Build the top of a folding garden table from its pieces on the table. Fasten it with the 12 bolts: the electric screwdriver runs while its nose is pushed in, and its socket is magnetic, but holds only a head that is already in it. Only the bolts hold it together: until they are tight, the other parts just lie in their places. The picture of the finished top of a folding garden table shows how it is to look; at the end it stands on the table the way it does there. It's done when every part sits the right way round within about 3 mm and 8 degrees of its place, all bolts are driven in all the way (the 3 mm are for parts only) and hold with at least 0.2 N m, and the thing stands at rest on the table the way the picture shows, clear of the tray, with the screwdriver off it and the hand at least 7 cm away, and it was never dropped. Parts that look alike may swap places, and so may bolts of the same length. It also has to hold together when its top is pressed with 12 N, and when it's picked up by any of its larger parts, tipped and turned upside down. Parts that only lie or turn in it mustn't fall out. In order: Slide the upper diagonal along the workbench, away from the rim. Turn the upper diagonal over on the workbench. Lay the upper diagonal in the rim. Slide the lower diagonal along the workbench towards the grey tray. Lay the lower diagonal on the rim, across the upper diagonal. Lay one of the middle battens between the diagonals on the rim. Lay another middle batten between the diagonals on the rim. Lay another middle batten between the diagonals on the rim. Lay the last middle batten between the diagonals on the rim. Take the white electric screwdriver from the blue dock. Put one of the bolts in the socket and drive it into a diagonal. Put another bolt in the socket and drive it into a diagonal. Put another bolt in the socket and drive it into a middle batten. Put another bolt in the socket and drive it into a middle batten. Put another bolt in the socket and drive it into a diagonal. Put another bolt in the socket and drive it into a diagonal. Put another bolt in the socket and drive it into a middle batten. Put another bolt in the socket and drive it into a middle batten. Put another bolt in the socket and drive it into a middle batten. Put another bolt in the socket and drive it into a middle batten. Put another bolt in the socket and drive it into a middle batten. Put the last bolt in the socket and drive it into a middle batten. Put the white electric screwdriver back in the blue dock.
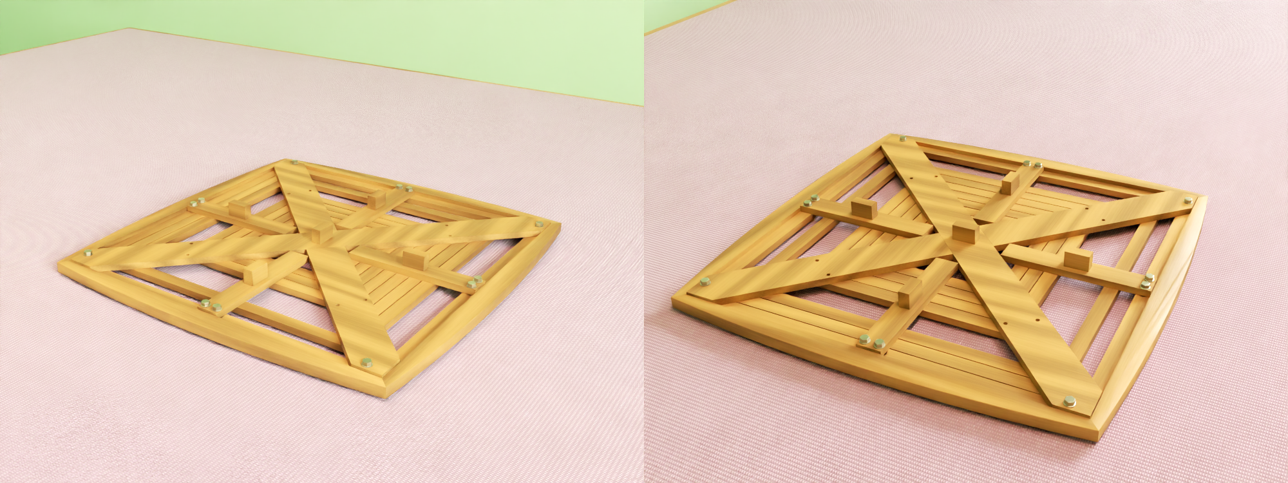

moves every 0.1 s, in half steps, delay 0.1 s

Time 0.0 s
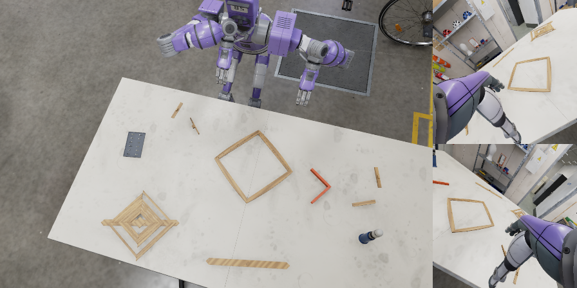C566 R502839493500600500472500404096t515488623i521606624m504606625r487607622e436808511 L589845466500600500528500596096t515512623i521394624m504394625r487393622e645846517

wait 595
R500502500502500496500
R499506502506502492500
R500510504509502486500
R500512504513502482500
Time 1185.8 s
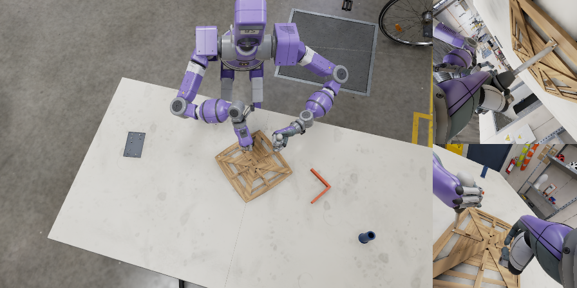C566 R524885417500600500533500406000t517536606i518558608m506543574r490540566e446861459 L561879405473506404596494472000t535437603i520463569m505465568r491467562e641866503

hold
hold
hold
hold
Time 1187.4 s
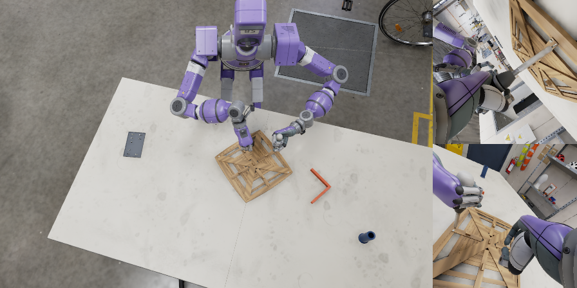C566 R524885417500600500533500406000t517536606i518558608m506543574r490540566e446861459 L561879405473506404596494472000t536437603i520463569m505465568r491467562e641866503

Lr499492492
hold
hold
hold
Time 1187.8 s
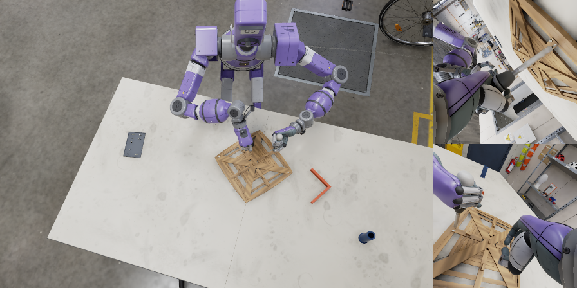C566 R524885417500600500533500406000t517536606i518558608m506543574r490540566e446861459 L561879405473505404596494472000t536437603i520463569m505465568r491467562e641866503

hold
hold
Li501490488
hold
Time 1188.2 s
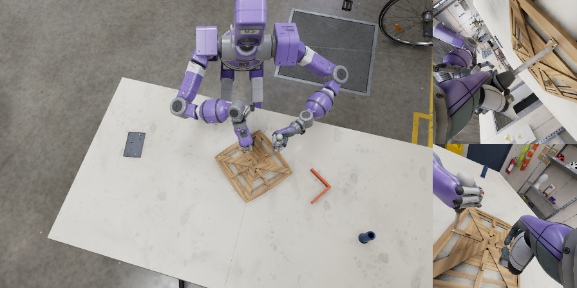C566 R524885417500600500533500406000t517536606i518558608m506543574r490540566e446861459 L561879405473505404596494472000t536437603i520463569m505465568r491467562e641866503

hold
hold
hold
hold
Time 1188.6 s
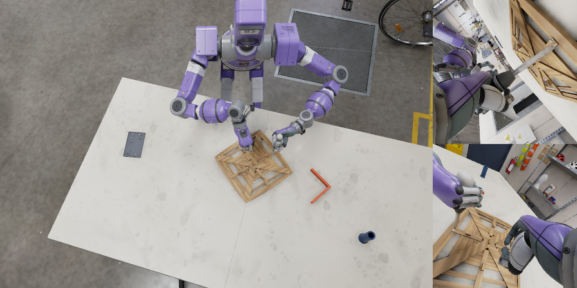C566 R524885417500600500533500406000t517536606i518558608m506543574r490540566e446861459 L561879405473506404596494472000t535437603i520463569m505465568r491467562e641866503

hold
hold
hold
Lr499491492
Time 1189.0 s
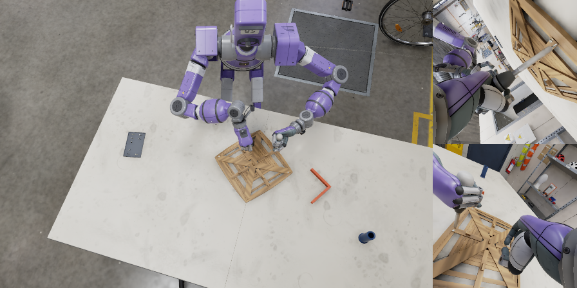C566 R524885417500600500533500406000t517536606i518558608m506543574r490540566e446861459 L561879405473505404596494472000t535437603i520463569m505465568r491467562e641866503

hold
hold
hold
hold
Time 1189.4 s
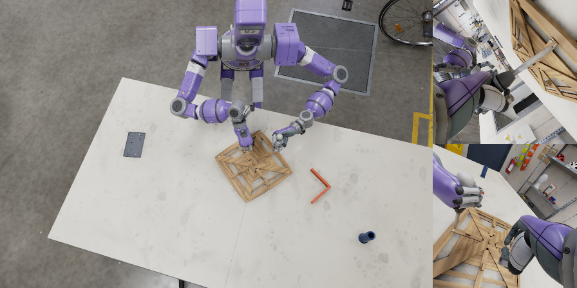C566 R524885417500600500533500406000t517536606i518558608m506543574r490540566e446861459 L561879405473506404596494472000t535437603i520463569m505465568r491467562e641866503

hold
hold
hold
hold
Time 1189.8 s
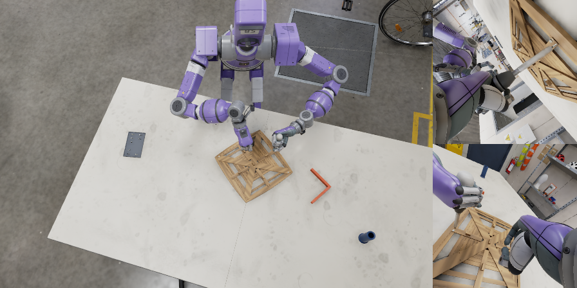C566 R524885417500600500533500406000t517536606i518558608m506543574r490540566e446861459 L561879405473505404596494472000t535437603i520463569m505465568r491467562e641866503

hold
hold
hold
hold
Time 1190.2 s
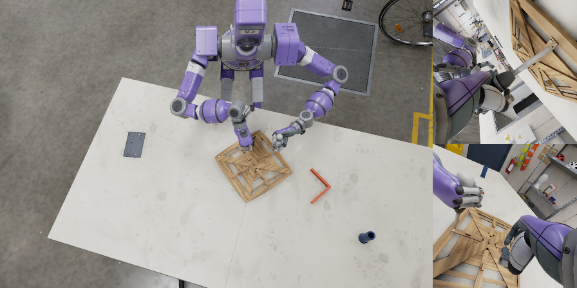C566 R524885417500600500533500406000t517536606i518558608m506543574r490540566e446861459 L561879405473506404596494472000t535437603i520463569m505465568r491467562e641866503

hold
hold
hold
hold
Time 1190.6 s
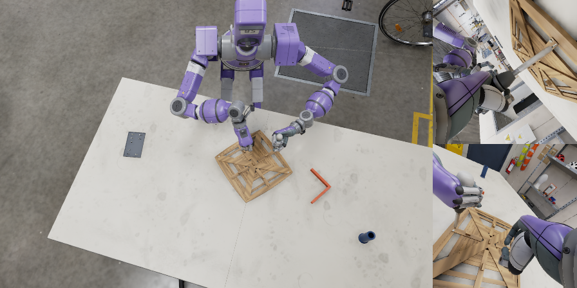C566 R524885417500600500533500406000t517536606i518558608m506543574r490540566e446861459 L561879405473505404596494472000t535437603i520463569m505465568r491467562e641866503

hold
hold
hold
hold
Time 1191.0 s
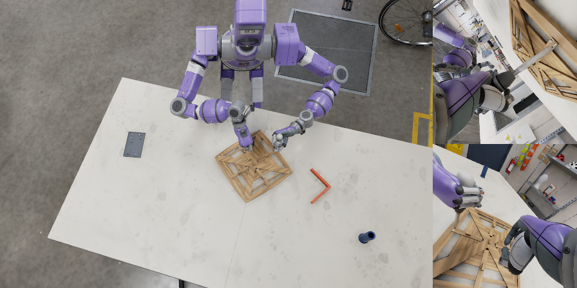C566 R524885417500600500533500406000t517536606i518558608m506543574r490540566e446861459 L561879405473505404596494472000t535437603i520463569m505465568r491467562e641866503

hold
hold
hold
hold
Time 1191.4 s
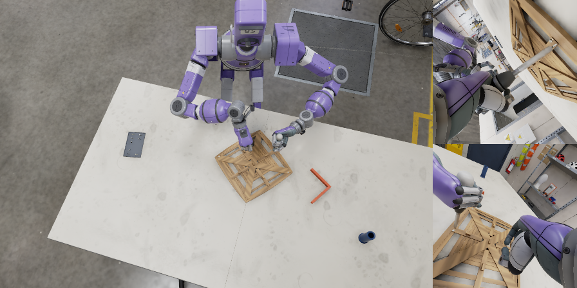C566 R524885417500600500533500406000t517536606i518558608m506543574r490540566e446861459 L561879405473505404596494472000t535437603i520463569m505465568r491467562e641866503

hold
hold
hold
hold
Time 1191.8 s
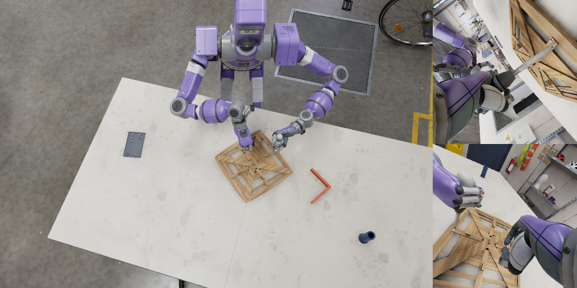C566 R524885417500600500533500406000t517536606i518558608m506543574r490540566e446861459 L561879405473505404596494472000t535437603i520463569m505465568r491467562e641866503

hold
hold
hold
L500498500
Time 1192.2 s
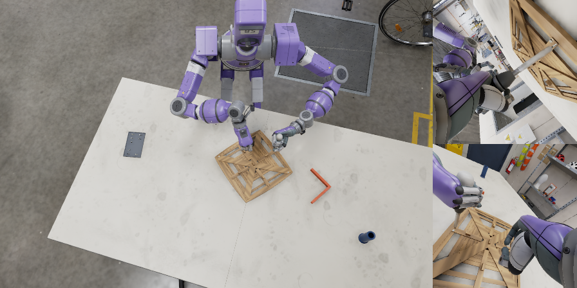C566 R524885417500600500533500406000t517536606i518558608m506543574r490540566e446861459 L561879405473505404596494472000t535437603i520463569m505465568r491467562e641866503

L500496500
hold
L499498502
L497502501
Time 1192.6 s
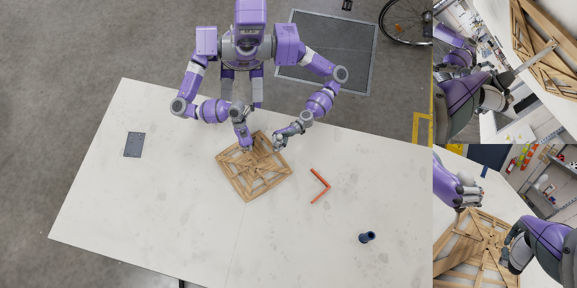C566 R524885417500600500533500406000t517536606i518558608m506543574r490540566e446861459 L561879405473505404596494472000t535437603i520463569m505465568r491467562e641866503

L497504501
L500506500
L500506500
L500506500
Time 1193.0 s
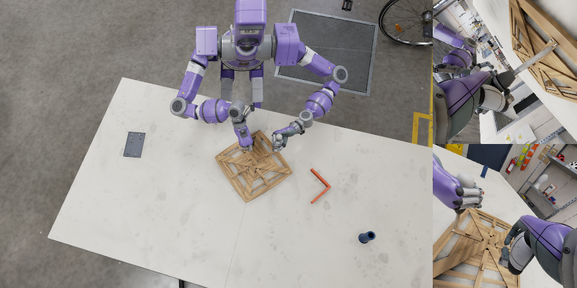C566 R524885417500600500533500406000t517536606i518558608m506543574r490540566e446861459 L560880405473505404596494472000t535437603i520463569m505465568r491467562e641866503

L500508500
L500508500
hold
L500500500
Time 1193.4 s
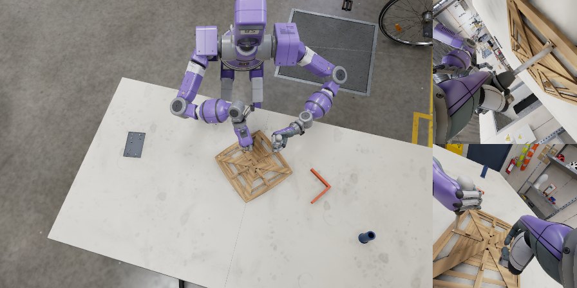C566 R524885417500600500533500406000t517536606i518558608m506543574r490540566e446861459 L560881405473505404596494472000t535437603i520463569m505465568r491467562e640867503

hold
hold
hold
hold
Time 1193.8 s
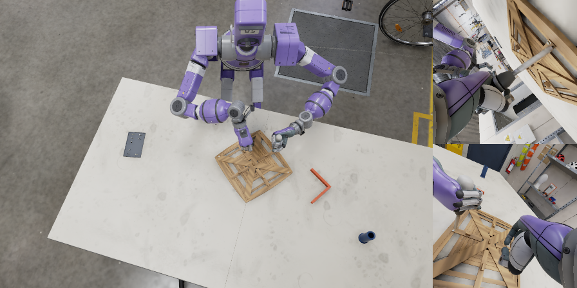C566 R524885417500600500533500406000t517536606i518558608m506543574r490540566e446861459 L560881405473506404596494472000t535437603i520463569m505465568r491467562e640867503

hold
hold
hold
hold
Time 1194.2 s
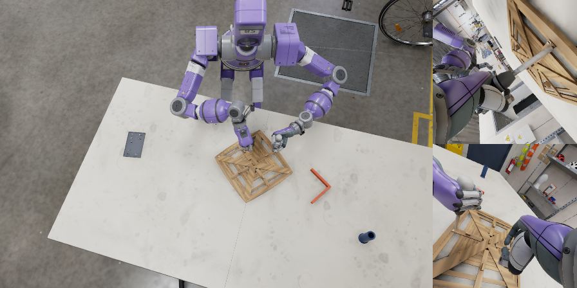C566 R524885417500600500533500406000t517536606i518558608m506543574r490540566e446861459 L560881405473506404596494472000t535437603i520463569m505465568r491467562e640867503

hold
hold
hold
hold
